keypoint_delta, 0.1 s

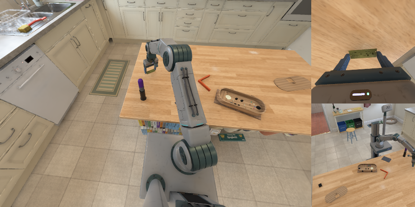R -46 611 720, -9 98 16, -86 0 -50, 83. Base. Head 5 58. Camera 667, 0 85 53, 100 0 0

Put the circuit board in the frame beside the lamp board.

R546480478502500491504499507 B500500500 E499500
